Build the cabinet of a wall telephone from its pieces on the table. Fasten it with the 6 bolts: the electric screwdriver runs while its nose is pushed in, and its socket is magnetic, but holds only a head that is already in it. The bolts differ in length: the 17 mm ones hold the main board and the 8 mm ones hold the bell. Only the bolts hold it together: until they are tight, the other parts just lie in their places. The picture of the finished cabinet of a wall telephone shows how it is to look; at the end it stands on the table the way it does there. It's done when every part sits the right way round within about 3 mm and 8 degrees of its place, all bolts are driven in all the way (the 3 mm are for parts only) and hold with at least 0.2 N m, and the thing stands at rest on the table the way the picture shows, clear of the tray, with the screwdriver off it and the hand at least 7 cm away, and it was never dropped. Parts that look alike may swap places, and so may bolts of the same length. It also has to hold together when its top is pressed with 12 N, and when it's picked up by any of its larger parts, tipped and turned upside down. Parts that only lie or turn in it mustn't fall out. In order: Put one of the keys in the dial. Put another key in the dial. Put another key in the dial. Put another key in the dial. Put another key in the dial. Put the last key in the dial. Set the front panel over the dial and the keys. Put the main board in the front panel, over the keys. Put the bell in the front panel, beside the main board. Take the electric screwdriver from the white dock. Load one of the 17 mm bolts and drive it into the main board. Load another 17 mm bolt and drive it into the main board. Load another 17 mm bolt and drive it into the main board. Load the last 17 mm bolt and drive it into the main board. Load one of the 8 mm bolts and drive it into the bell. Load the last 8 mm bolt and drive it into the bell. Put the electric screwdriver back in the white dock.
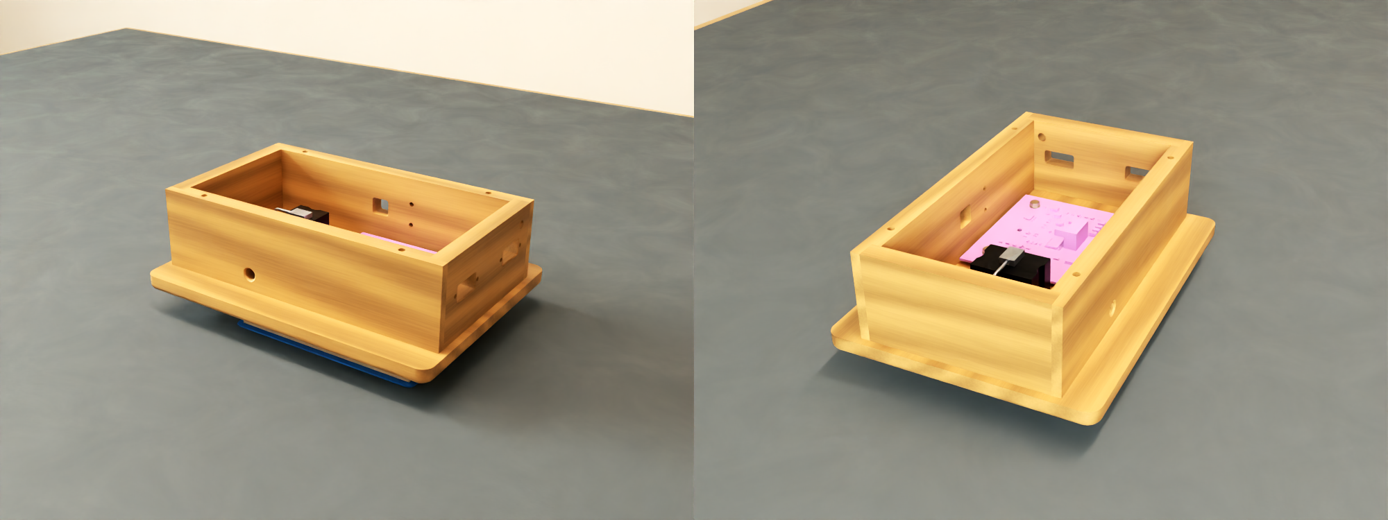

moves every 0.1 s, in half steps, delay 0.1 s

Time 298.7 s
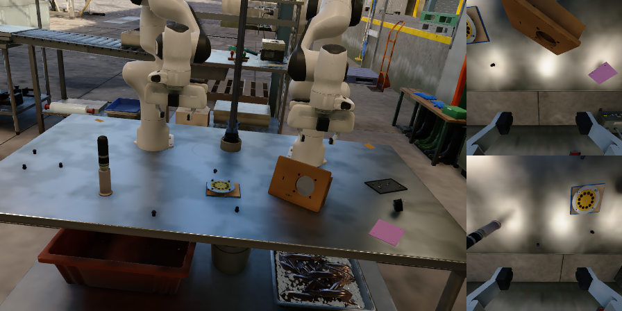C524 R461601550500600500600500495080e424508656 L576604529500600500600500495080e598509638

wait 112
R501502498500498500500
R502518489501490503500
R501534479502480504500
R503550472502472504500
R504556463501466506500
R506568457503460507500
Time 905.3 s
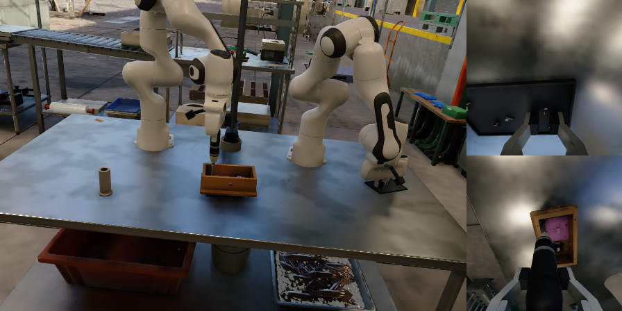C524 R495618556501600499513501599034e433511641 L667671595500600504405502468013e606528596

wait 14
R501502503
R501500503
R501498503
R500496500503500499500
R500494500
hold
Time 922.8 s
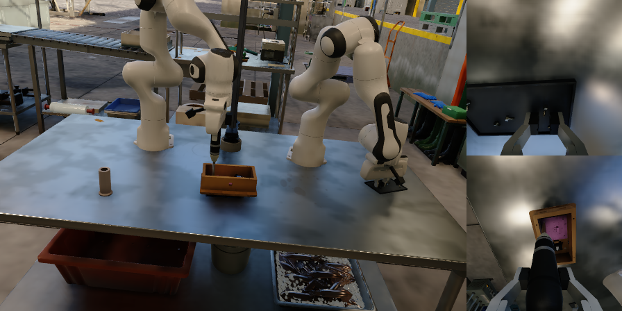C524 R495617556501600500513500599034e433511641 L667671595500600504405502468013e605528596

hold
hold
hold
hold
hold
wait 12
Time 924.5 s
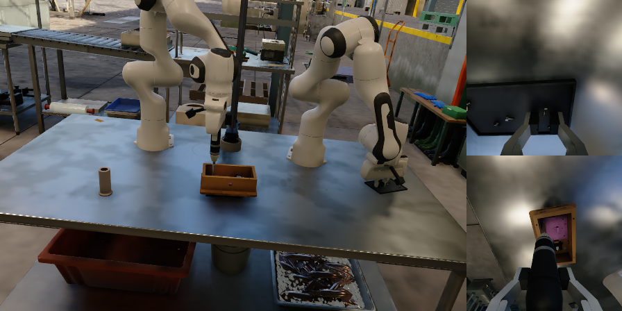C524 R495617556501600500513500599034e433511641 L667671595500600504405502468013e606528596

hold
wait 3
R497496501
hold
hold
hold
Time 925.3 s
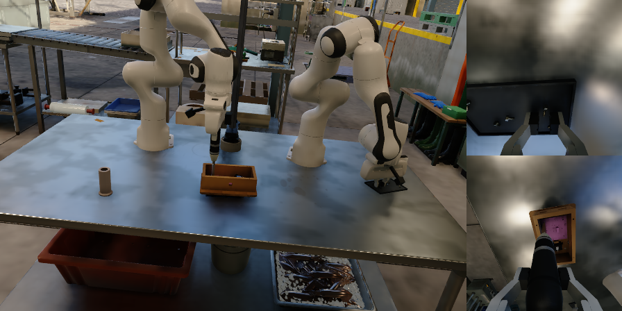C524 R495617556501600500513500599034e433511642 L667671595500600504405502468013e606528596

hold
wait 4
R500500500
hold
R500502500
R500502500
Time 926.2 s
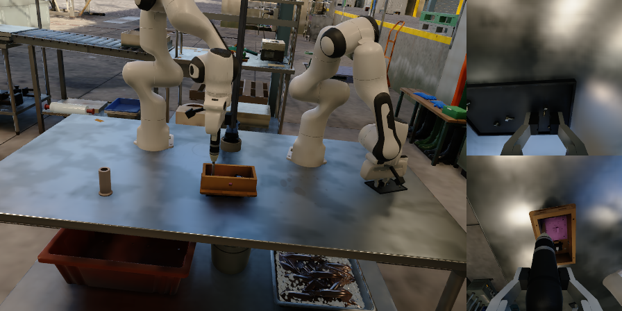C524 R495617556501600500513500599034e433511641 L667671595500600504405502468013e605528596

hold
R500500500
R500502500
R500502500
R500502500
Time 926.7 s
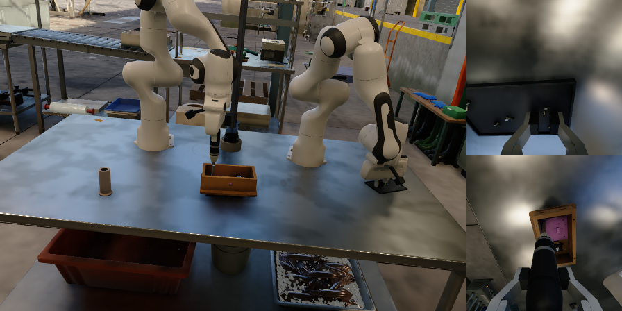C524 R495618556501600500513500599034e433511641 L667671595500600504405502468013e606528596

hold
R500498500
hold
hold
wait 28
R500502500
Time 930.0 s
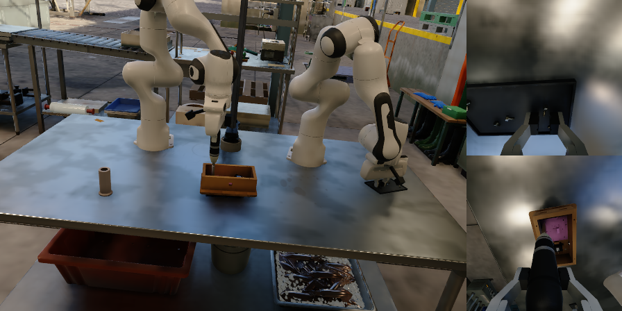C524 R495619556501600500513500599034e433511641 L667671595500600504405502468013e605528596

hold
R500504500
R500502500
R500502500
R500502500
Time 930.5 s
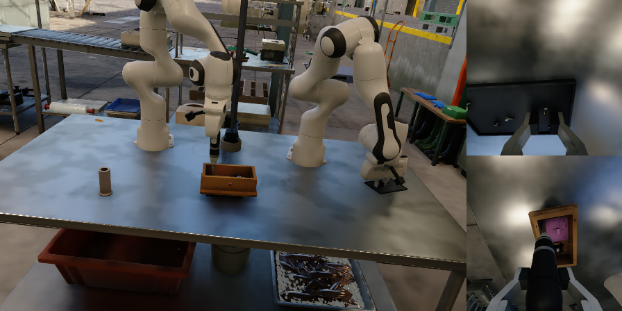C524 R495620556501600500513500599034e433511640 L667671595500600504405502468013e605528596

hold
R498500499
hold
hold
hold
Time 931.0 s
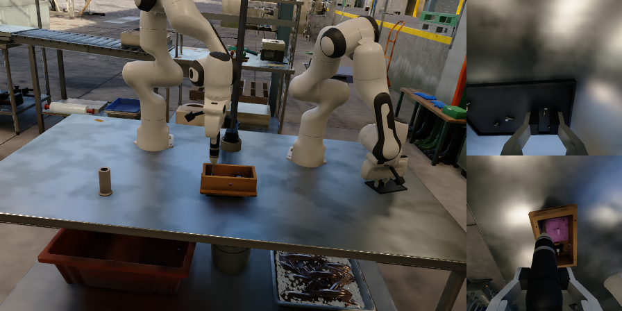C524 R495620556501600500513500599034e433511640 L667671595500600504405502468013e606528596

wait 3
R500502500
R500506500
R500508500
R500508500
hold
R499506502
hold
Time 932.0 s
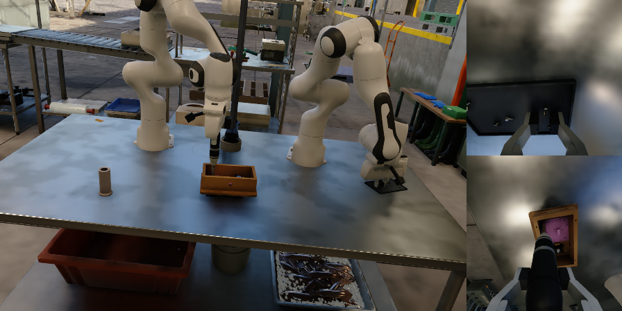C524 R495621556501600500513500599034e433511639 L667671595500600504405502468013e605528596

hold
R498508499
R499508502 L500502500
R499510502 L497504501
L497506501
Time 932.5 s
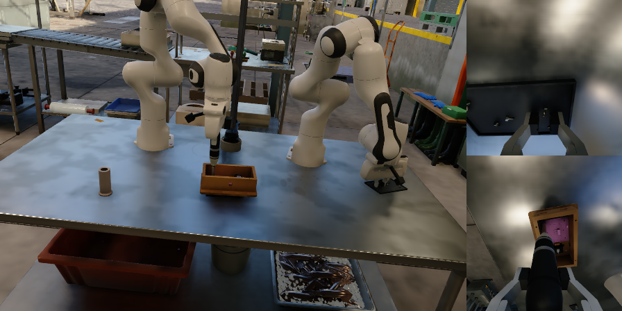C524 R495621556501600500513499599034e433511639 L667671595500600504405502468013e606528596

L498506499
R497510501
hold
hold
R499510502
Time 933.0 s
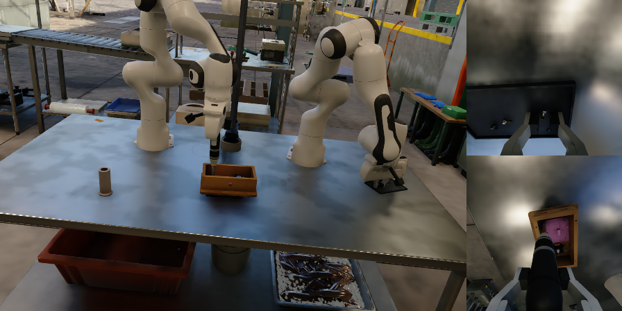C524 R495621556502600500513499599034e434511639 L667672594500600504405502468013e606528595

hold
hold
L500500500500500500495
R497510501
hold
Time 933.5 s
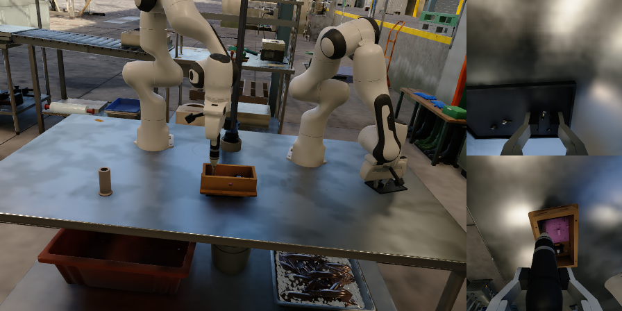C524 R495622556501600500513500599034e434512639 L667672595500600504405502468013e606528595

R497510501499500502500
R499510502
hold
L500500500500500500494
R497510501
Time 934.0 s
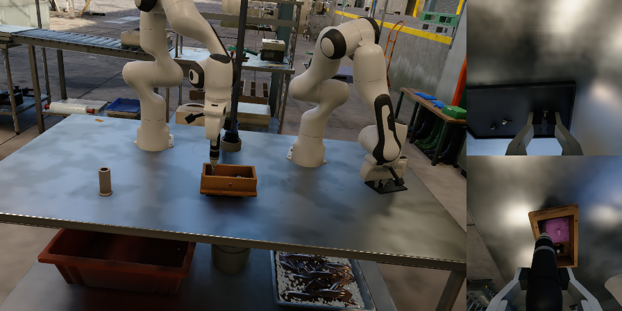C524 R495622556501600500513500599034e434512639 L667672594500600504405502468006e606528595

hold
hold
hold
hold
R497510501
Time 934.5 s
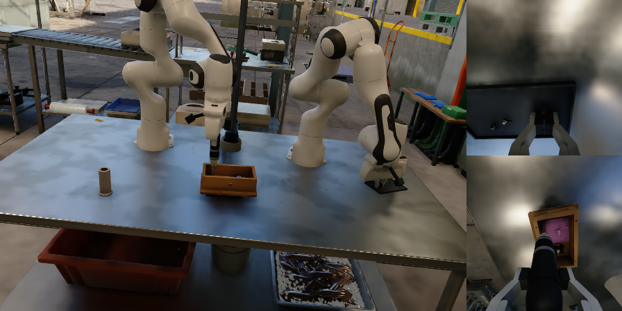C524 R495622556501600500513499599034e434512639 L667672595500600504405502468002e606528595

hold
hold
hold
R499510502
hold
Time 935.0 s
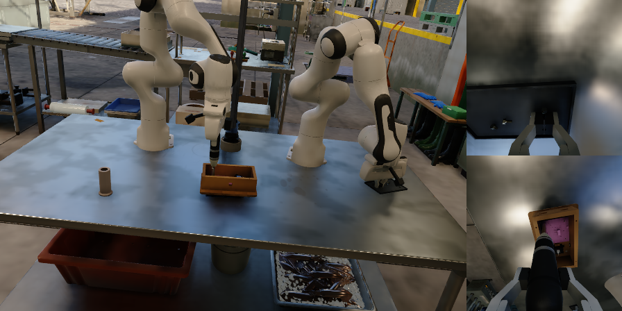C524 R495622556501600500513499599034e434512638 L667672595500600504405502468002e606528595

hold
hold
hold
hold
R497510501
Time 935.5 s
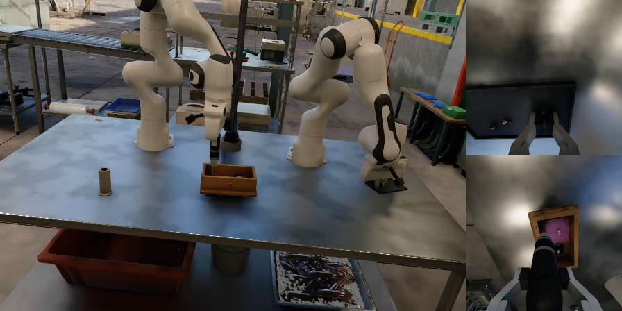C524 R495622556501600500513500599034e434512638 L667672595500600504405502468002e606528595

hold
hold
hold
hold
R497510501
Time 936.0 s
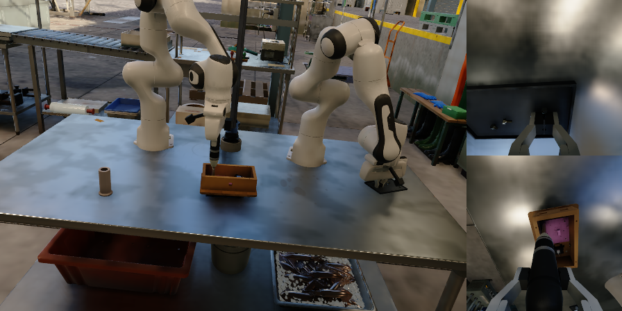C524 R495622556501600500513499599034e434512638 L667672595500600504405502468002e606528595

hold
hold
hold
hold
R499510502
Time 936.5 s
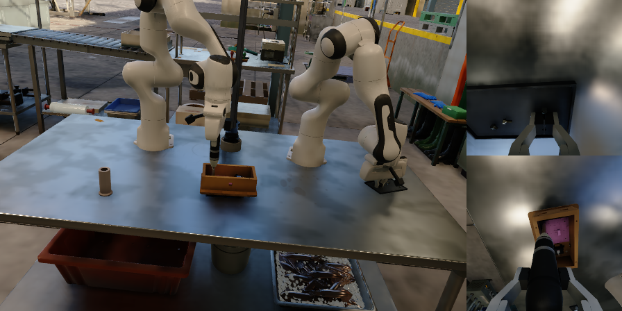C524 R495622556501600500513499599034e434512638 L667672595500600504405502468002e606528595

hold
hold
R497510501
hold
hold
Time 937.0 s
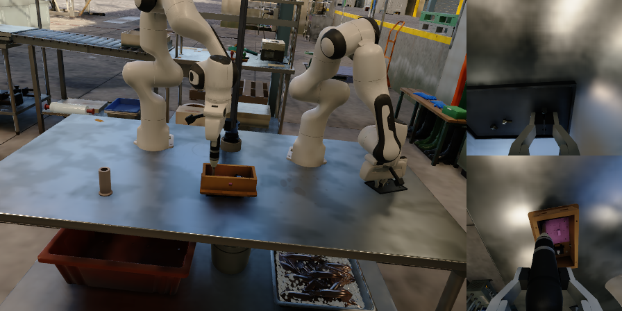C524 R495623556501600500513500599034e434512638 L667672595500600504405502468002e606528595

hold
hold
hold
hold
hold
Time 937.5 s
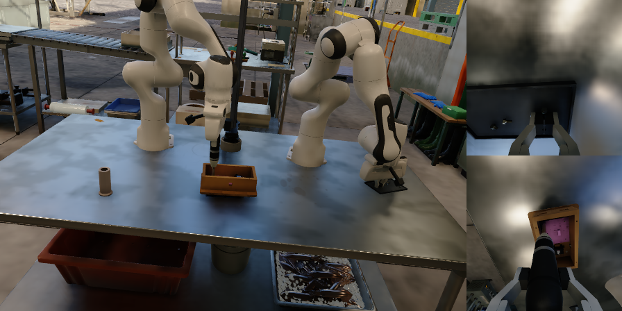C524 R495623556501600500513500599034e434512638 L667672595500600504405502468002e606528595

R497510501
hold
hold
hold
hold
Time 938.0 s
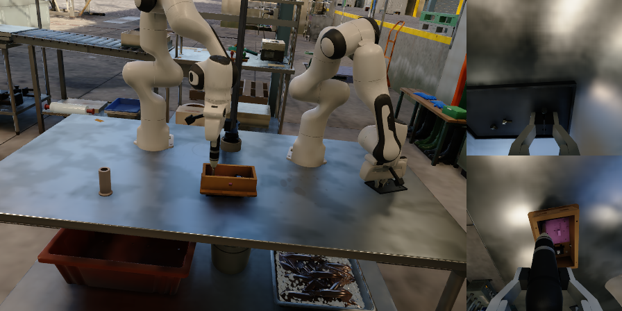C524 R495623556501600500513499599034e434512638 L667672595500600504405502468002e606528595

hold
R497510501
hold
hold
hold
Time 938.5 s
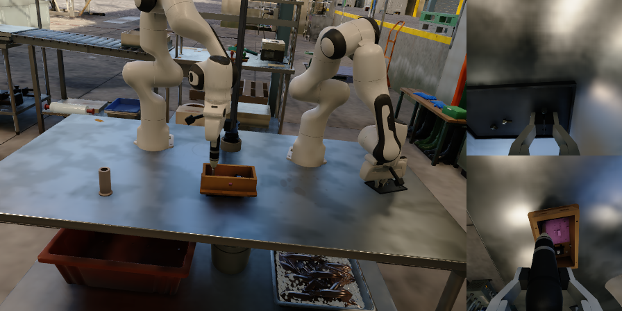C524 R495623556501600500513499599034e434512638 L667672595500600504405502468002e606528595

hold
R499510502
hold
hold
R497510501
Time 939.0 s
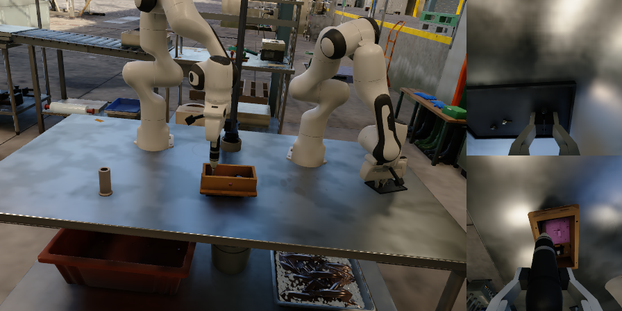C524 R495623556501600500512500599034e434512638 L667672595500600504405502468002e606528595

hold
hold
hold
hold
hold
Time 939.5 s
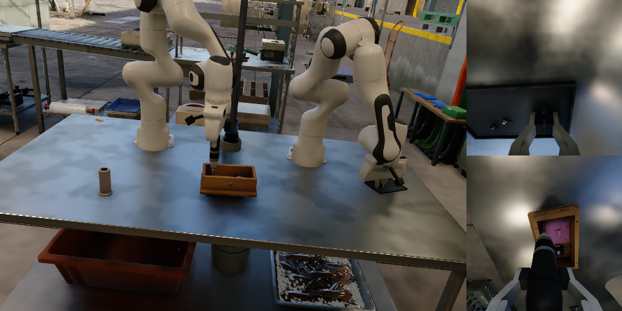C524 R495623556501600500513499599034e434512638 L667672595500600504405502468002e606528595

hold
hold
hold
hold
hold
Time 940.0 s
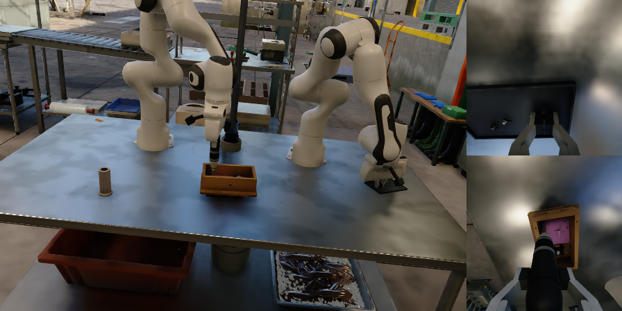C524 R495623556501600500512500599034e434512638 L667672595500600504405502468002e606528595

hold
hold
hold
hold
hold
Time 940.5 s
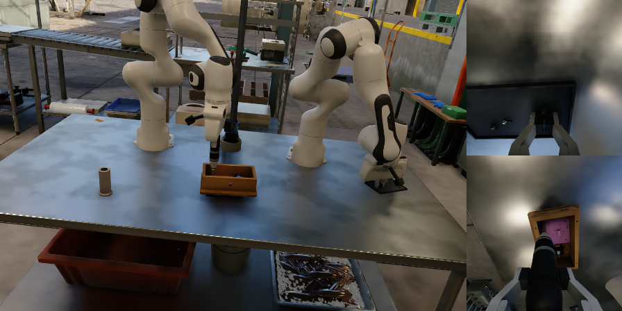C524 R495623556501600500513500599034e434512638 L667672595500600504405502468002e606528595

hold
hold
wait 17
R497506501
R497502501
R497498501
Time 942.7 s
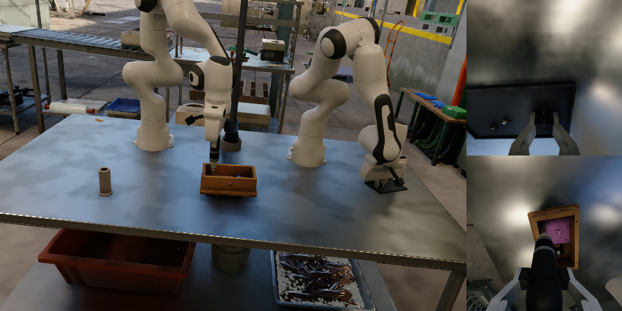C524 R495623556501600500513500599034e434512638 L667672595500600504405502468002e606528595

R497496501
R500494500
R500492500
R498490499
R498488499
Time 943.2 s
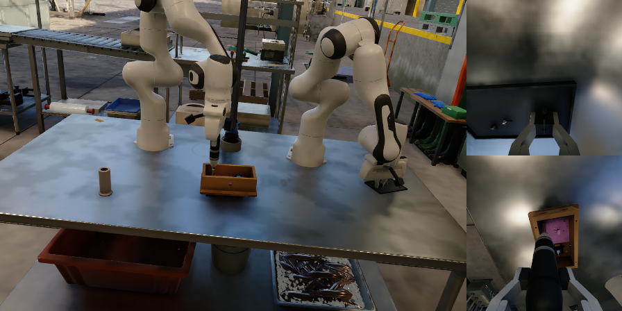C524 R495622556501600500513500599034e434512639 L667672595500600504405502468002e606528595

R498490499
hold
hold
hold
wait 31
R500494500 L500498500
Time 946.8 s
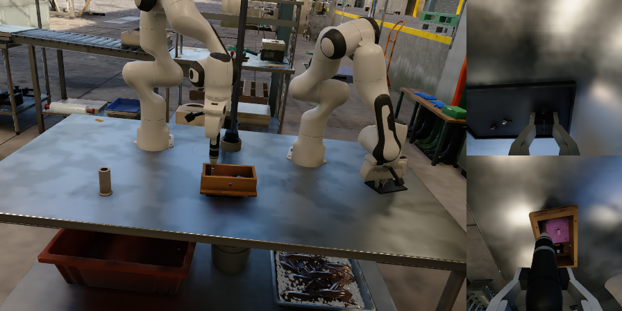C524 R495621556501600500513500599034e433511639 L667672595500600504405502468002e606528595

R500482500 L500486500
R502466501 L498476499500502500500
R504454500 L493470496501510503500
R510450504499504497500 L487470494502518508500
R522452506500510496500 L483472490502528513500
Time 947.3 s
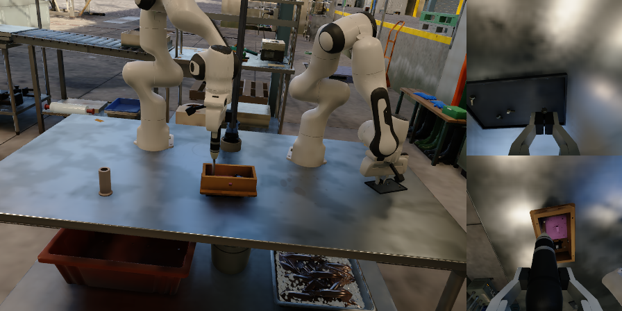C524 R496613556501600500513500599034e433510643 L666667594499600504404500473002e604525600

R537458513499514494500 L475476487501538517500
R551468517498520492500 L468480483501548522500
R564476523497528489500 L462484481500556526500
R578484527498534487500 L457486478498560529500
R589488531498538485500 L455486477494560532500
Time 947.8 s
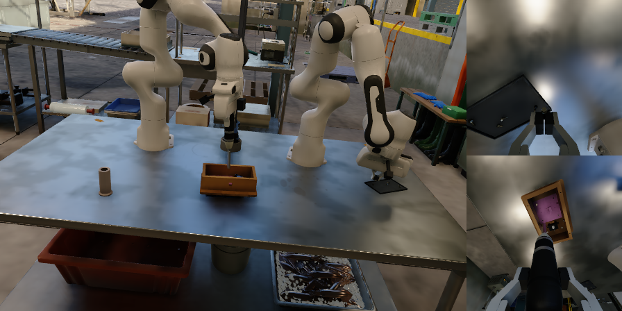C524 R509605560508600497533500594034e433510647 L657662590482598509403481516002e604518610

R593496532502540482500 L454486479492560532500
R598500532502540482500 L453486481489560533500
R598502532502542482500 L452486480485558535500
R600502536503540480500 L453486478482556536500
R598500532504540479500 L452486480480556537500
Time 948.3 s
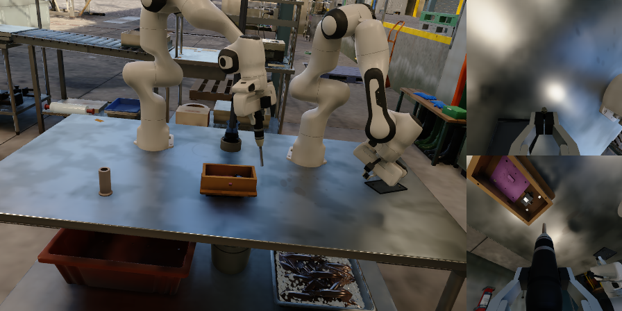C524 R534604569521597492567491574034e437511643 L645658584460590517438460567002e607516615

R598498532505540480500 L449488483478554536500
R597498534506538478500 L448488485474552538500
R597502534506538478500 L448488485473550540500
R598502535509538477500 L447488486470548540500
R599502533509538477500 L447490491470544540500
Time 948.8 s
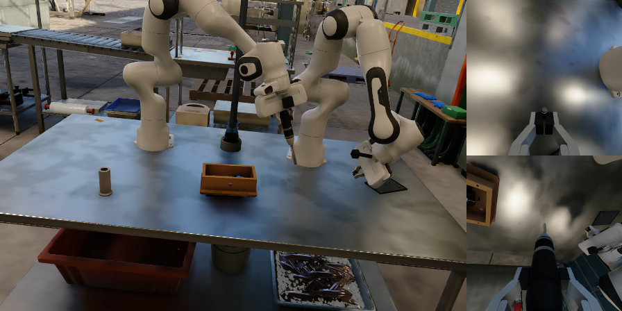C524 R561605578535593487586474543034e445515636 L631654580440577523495468595002e608516614

R598500532509536477500 L450488493471538536500
R594500530511534479500 L457488494473534533500
R585504526511530479500 L466490493477526526500
R572508521509526482500 L477494495485518521500
R557512514506520487500 L488498497493510512500
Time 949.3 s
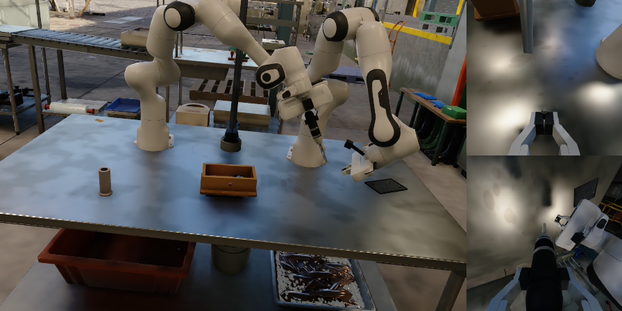C524 R585606586546587483589455510034e458523631 L619651578428564527532496595002e609518611

R543512506504512490500 L496500500
R528514501501506494500
R515512498500502496500
R508506498
hold
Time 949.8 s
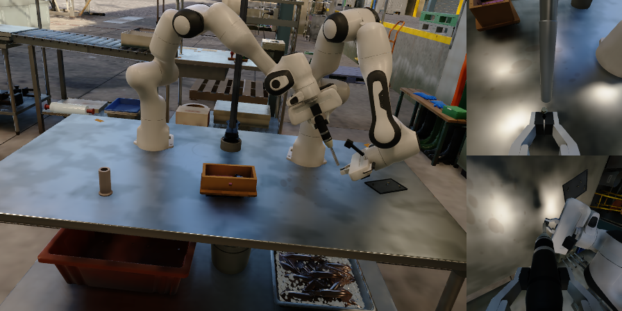C524 R594609587550585481586449500034e466528630 L618651578426562528535499594002e609519609

R500498500498500499500
hold
hold
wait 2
L500500500497500501500
hold
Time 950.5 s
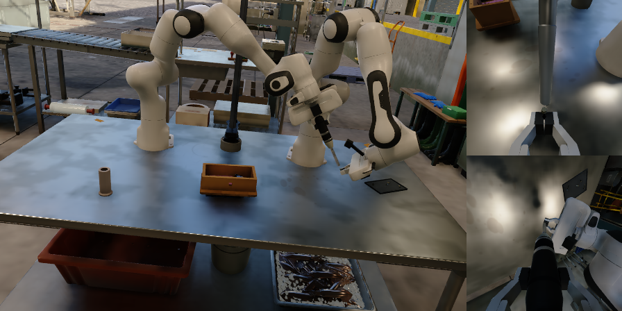C524 R594609587550584481586449501034e467529630 L618651578426562528535499594002e609519609

L500500500500500500500
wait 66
R501500498
R505506496
R508512495
R507510497 L500498500
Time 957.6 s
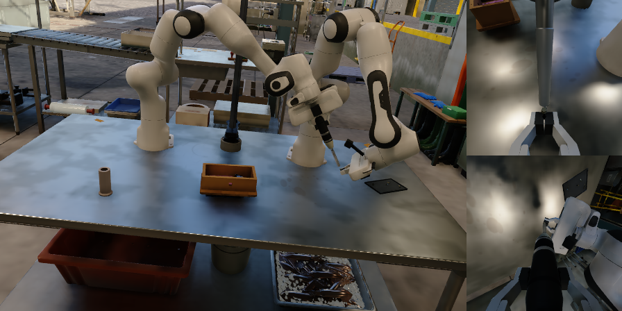C524 R595610587550584481586449501034e467529629 L618651578426562527535500594002e609519610

R504504498
R504500498
R502502497
R501504498
R501506498
